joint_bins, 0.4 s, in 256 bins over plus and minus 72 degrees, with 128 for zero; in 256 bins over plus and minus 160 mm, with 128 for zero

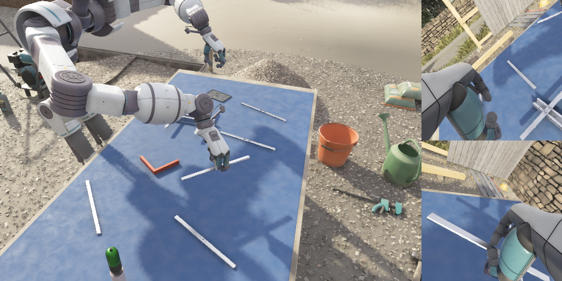R joints 107 45 -105 91 46 -77 103, 834 -310 142, 2 -3 -100, 71 -70 3, 1, tips 24 41 134, 27 71 136, 9 55 78. L joints 112 76 -95 126 63 -58 44, 621 297 284, 0 0 -100, -97 26 0, 13, tips 24 -34 133, 26 -81 136, 9 -54 93. Torso joints 489. Base. Camera 1091 -1222 968, -24 77 -59, 95 31 2

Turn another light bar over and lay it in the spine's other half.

139 148 128 153 132 143 94 0 128 128 128 128 128 128 128 128 128 128 128 128 128 128 128 128 29 128 128 128 128 128 128 128 128 128 128 128 128 128
